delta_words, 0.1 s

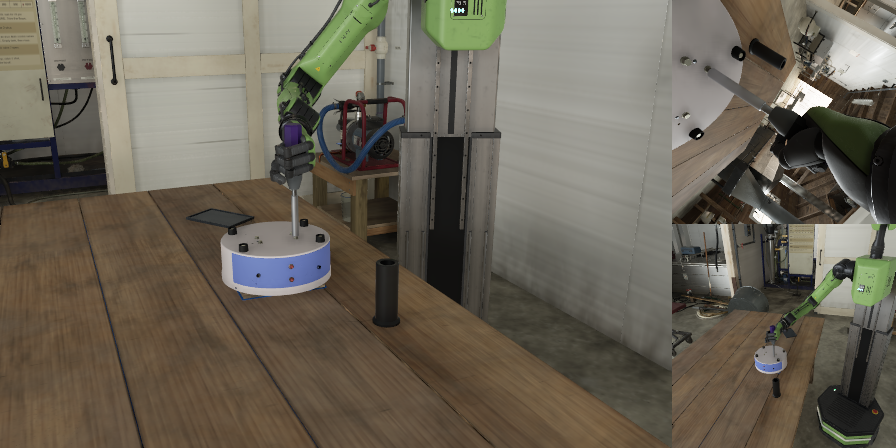R -122 268 1147, -64 16 -75, 77 14 -63, 0, tips 35 64 103, 19 37 69, 5 37 68, -9 33 64. Base. Camera 508, 0 31 95, 100 1 0

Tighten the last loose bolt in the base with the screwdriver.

R right 1 down 4 away 2 tipaway 0t498504498i501507489m499509489r499509488 B500500500
